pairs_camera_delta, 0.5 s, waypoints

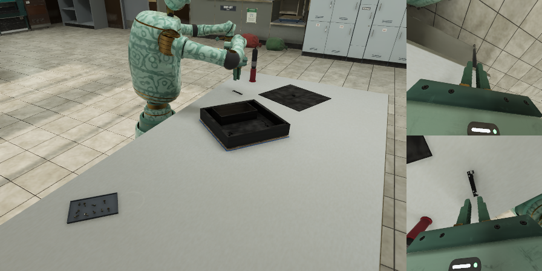R 203 -352 1718, 0 86 50, -81 30 -50, 16. L 183 -566 2052, 0 87 50, 30 -48 82, 10. Base. Camera 1407, 0 -87 -50

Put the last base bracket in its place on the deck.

R: position x=+13 y=+78 z=+18 rotation rx=+0.0 ry=-0.7 rz=-0.2 | L: position x=+0 y=+0 z=+0
